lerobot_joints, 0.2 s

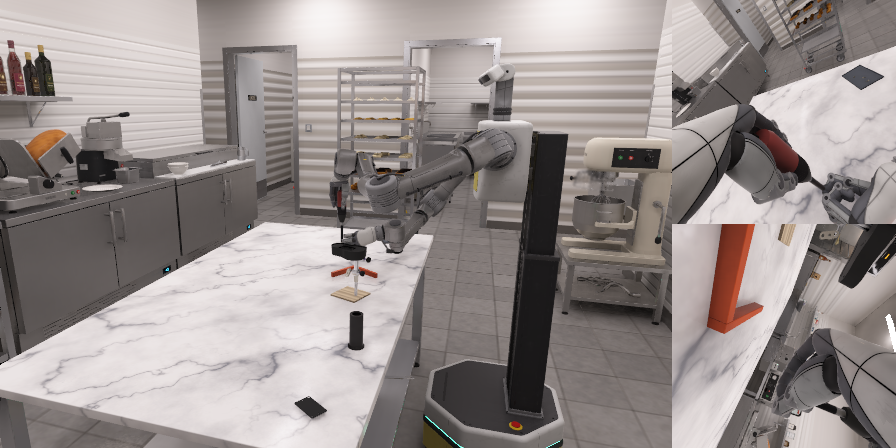R joints 35 22 -76 83 -54 -48 27, 650 30 865, 94 -25 -25, 27 96 6, 0, tips 19 45 122, 20 56 123, 7 48 69, -11 46 61. L joints 57 41 -52 108 65 -65 14, 650 35 1028, -1 -4 -100, -54 84 -3, 28, tips 16 -32 133, 25 -77 135, 7 -76 135, -11 -72 131. Torso joints 795. Base. Camera 144 1842 1424, 27 -93 -24, -96 -28 0
{"right_j1.pos": 34.6, "right_j2.pos": 21.5, "right_j3.pos": -75.8, "right_j4.pos": 82.8, "right_j5.pos": -53.7, "right_j6.pos": -47.5, "right_j7.pos": 27.1, "right_grip.pos": 0, "right_thumb_x.pos": 18.8, "right_thumb_y.pos": 45.2, "right_thumb_z.pos": 122.1, "right_index_x.pos": 20.1, "right_index_y.pos": 56.0, "right_index_z.pos": 122.8, "right_middle_x.pos": 6.8, "right_middle_y.pos": 48.4, "right_middle_z.pos": 68.6, "right_ring_x.pos": -10.8, "right_ring_y.pos": 45.9, "right_ring_z.pos": 61.3, "left_j1.pos": 57.2, "left_j2.pos": 40.6, "left_j3.pos": -51.9, "left_j4.pos": 107.7, "left_j5.pos": 64.5, "left_j6.pos": -64.9, "left_j7.pos": 13.9, "left_grip.pos": 27, "left_thumb_x.pos": 15.6, "left_thumb_y.pos": -31.8, "left_thumb_z.pos": 133.1, "left_index_x.pos": 25.0, "left_index_y.pos": -77.2, "left_index_z.pos": 135.2, "left_middle_x.pos": 6.7, "left_middle_y.pos": -75.6, "left_middle_z.pos": 135.0, "left_ring_x.pos": -10.9, "left_ring_y.pos": -72.4, "left_ring_z.pos": 131.1, "t1.pos": 795.3, "forward.pos": 0.0, "left.pos": 0.0, "turn_left.pos": 0.0}

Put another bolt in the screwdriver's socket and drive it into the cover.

{"right_j1.pos": 34.5, "right_j2.pos": 21.5, "right_j3.pos": -75.8, "right_j4.pos": 82.8, "right_j5.pos": -53.7, "right_j6.pos": -47.6, "right_j7.pos": 27.0, "right_grip.pos": 0, "right_thumb_x.pos": 18.7, "right_thumb_y.pos": 48.4, "right_thumb_z.pos": 120.5, "right_index_x.pos": 20.3, "right_index_y.pos": 52.4, "right_index_z.pos": 120.7, "right_middle_x.pos": 6.7, "right_middle_y.pos": 47.6, "right_middle_z.pos": 69.4, "right_ring_x.pos": -10.8, "right_ring_y.pos": 45.5, "right_ring_z.pos": 62.1, "left_j1.pos": 57.1, "left_j2.pos": 40.5, "left_j3.pos": -52.0, "left_j4.pos": 107.6, "left_j5.pos": 64.4, "left_j6.pos": -64.8, "left_j7.pos": 13.8, "left_grip.pos": 13, "left_thumb_x.pos": 12.6, "left_thumb_y.pos": -68.8, "left_thumb_z.pos": 116.1, "left_index_x.pos": 22.0, "left_index_y.pos": -48.4, "left_index_z.pos": 125.2, "left_middle_x.pos": 6.7, "left_middle_y.pos": -63.7, "left_middle_z.pos": 131.0, "left_ring_x.pos": -11.0, "left_ring_y.pos": -72.4, "left_ring_z.pos": 131.1, "t1.pos": 795.4, "forward.pos": 0.0, "left.pos": -0.1, "turn_left.pos": 0.0}
